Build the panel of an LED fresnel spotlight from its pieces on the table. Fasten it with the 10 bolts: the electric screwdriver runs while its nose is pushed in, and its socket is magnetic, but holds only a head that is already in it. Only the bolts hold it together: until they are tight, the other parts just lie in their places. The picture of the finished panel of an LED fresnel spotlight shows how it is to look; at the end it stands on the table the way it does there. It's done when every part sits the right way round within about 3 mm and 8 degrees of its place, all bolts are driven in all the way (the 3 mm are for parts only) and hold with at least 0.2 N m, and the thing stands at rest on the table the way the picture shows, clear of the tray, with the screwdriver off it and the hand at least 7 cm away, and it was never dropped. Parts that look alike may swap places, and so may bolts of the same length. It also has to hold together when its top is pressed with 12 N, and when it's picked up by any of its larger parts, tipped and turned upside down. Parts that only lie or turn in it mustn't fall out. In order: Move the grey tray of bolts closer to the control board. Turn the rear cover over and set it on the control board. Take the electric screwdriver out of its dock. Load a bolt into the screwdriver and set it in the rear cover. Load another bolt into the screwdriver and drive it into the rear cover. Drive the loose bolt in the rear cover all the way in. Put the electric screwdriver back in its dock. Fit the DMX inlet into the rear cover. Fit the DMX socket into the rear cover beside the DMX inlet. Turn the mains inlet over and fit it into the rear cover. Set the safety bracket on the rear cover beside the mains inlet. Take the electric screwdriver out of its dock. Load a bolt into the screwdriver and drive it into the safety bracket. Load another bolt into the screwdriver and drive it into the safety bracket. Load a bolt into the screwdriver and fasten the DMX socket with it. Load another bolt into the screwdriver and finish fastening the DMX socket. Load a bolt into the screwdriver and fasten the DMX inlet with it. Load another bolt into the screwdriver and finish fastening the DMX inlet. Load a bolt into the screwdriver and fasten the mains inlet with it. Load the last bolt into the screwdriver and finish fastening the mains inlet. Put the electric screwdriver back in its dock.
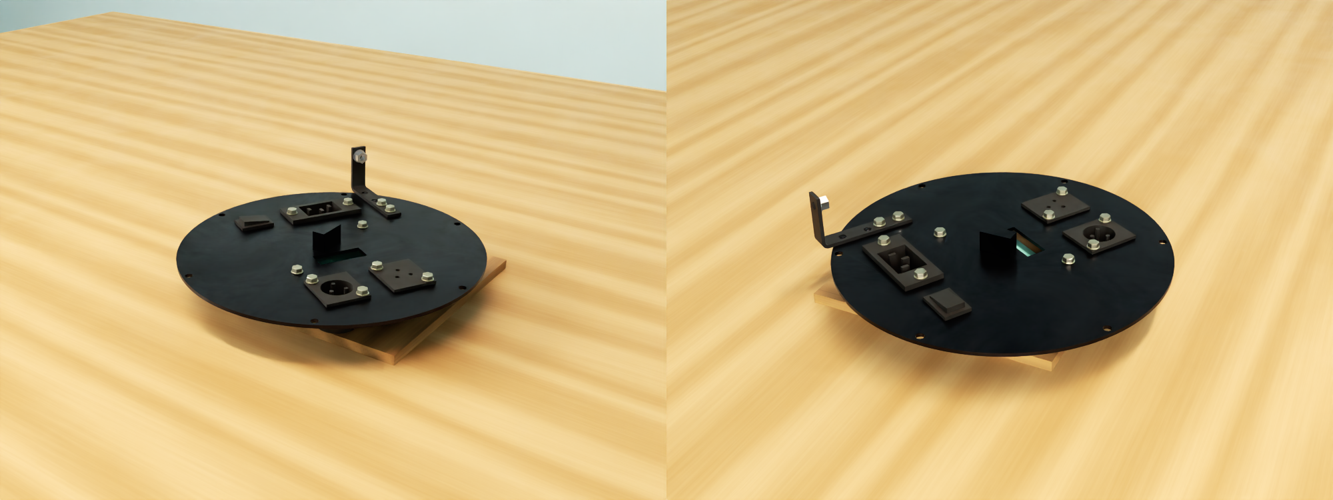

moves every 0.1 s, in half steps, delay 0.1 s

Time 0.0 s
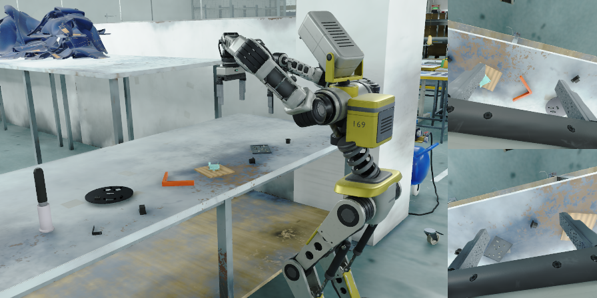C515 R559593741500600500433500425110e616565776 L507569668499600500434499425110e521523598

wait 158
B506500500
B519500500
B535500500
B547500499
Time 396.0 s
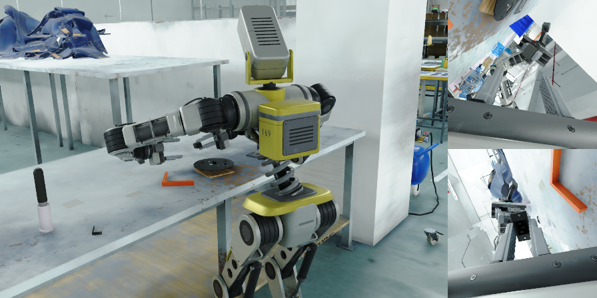C515 R472622711417529453524596517021e575624698 L451621689586515549490411544058e415583595

R525522525579470497500 L448518411499506542500
R525522525579466495500 L446520409499508542500
R523522525577460495500 L446520411497510542500
R525522525571454492500 L444522415497510542500
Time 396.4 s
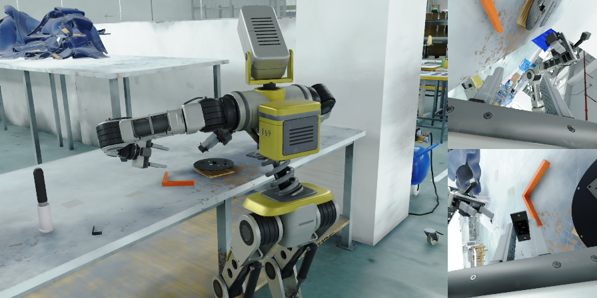C515 R477627716428558462514567573021e577617706 L439625670579542545521413544058e415575579

R527522525568452490500 L444524415497512542500
R525518525566446488500 L444522415495512542500
R525516525562442485500 L446520413493514541500
R527516525558438485500e485464522 L446520411493516541500
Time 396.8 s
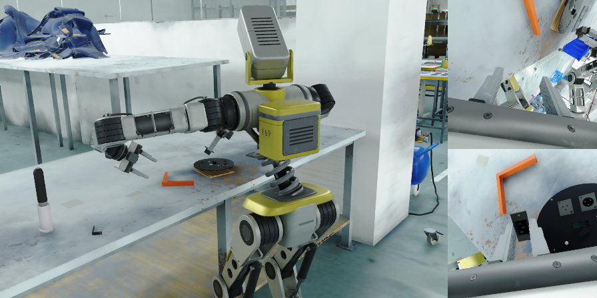C515 R483631722447580472483522596021e576608713 L427629651565566538551426543058e419569566

R529516526552436482500 L444520409493516539500
R529516526549434478500 L442518411491516539500
R527516527545430475500 L440516410491518539500
R527516527540428472500 L440516410490520537500e527490459
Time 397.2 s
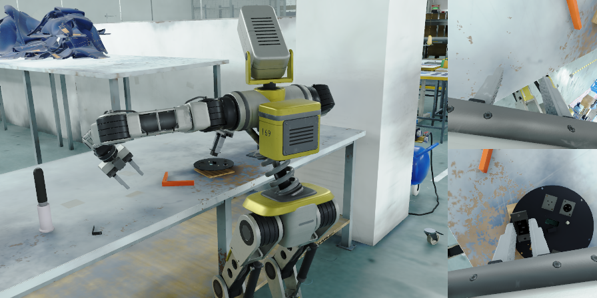C515 R489634727467593485445494583021e574602716 L416633634548583528573444540058e423566558

R527514525534428470500 L442516411488520537500
R527512525528428467500 L442516411488520537500
R525510525524428467500 L442514411486520537500
R523514523518438470500 L444516415486518535500e526490471
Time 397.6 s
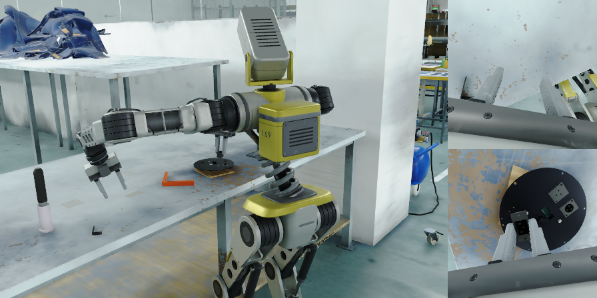C515 R494638733494600500408494539021e568594719 L403636614526596515591471531058e429563550

R520520518511452473500 L449516421486518531500
R512522514506468481500 L459518437487514525500
R505522507503482490500 L469520452490510517500
R502520502502492496500 L481518472495506509500
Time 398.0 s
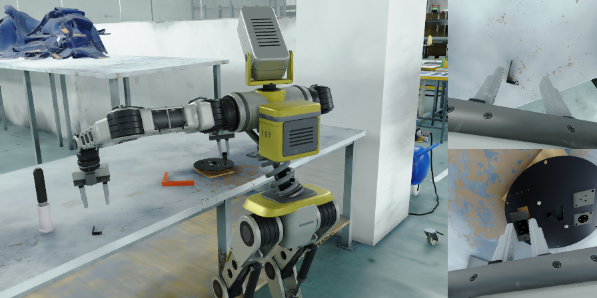C515 R499641737512599510401512503021e563590719 L392640597504600503598495520058e434560544

R502514500 L491514487497502506500
R500506500500500500500 L496508498
L500504500
R500500500
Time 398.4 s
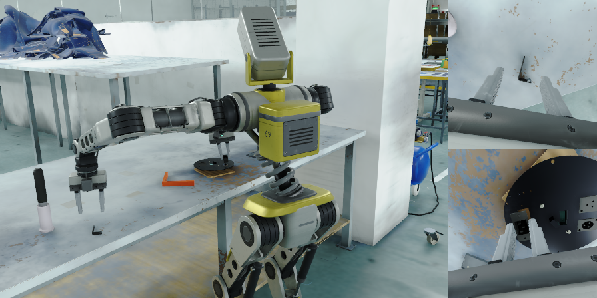C515 R499645738513598512401514499021e563591719 L389643593499600500598501518058e434560544

R500500500
hold
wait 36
R500504500
R500508500
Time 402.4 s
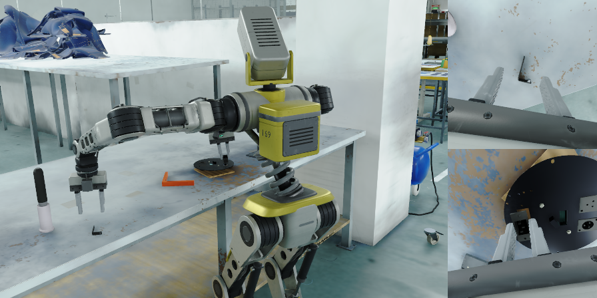C515 R499645738513598512401513500021e563591719 L390643593499600500598501518058e434560544

R500510500500500502500
R500510502
R500508502498500502500
R498508500
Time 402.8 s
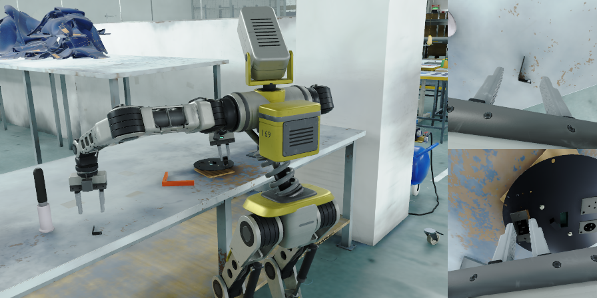C515 R499647738512599511401513500021e563592719 L390643593499600500598501518058e434560544

hold
R500504498
R500502498
R498502498
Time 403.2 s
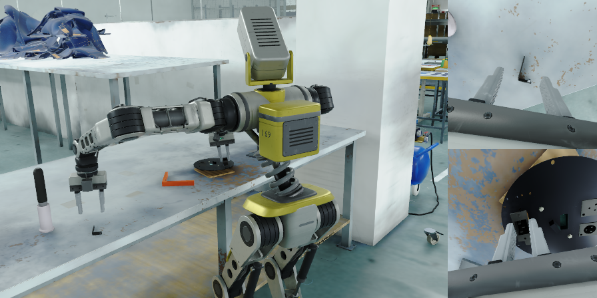C515 R499648737512599511401512499021e563593719 L390643593499600500598501518058e434560544

R496502498
R496502498
hold
R496500498
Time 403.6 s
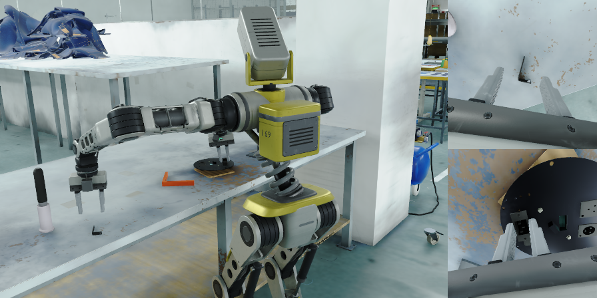C515 R498648737512599511401512499021e563593718 L390643593499600500598501518058e434560544

R496502498498500502500
R498502498497500506500
R500502500495500507500
R500502500493500507500
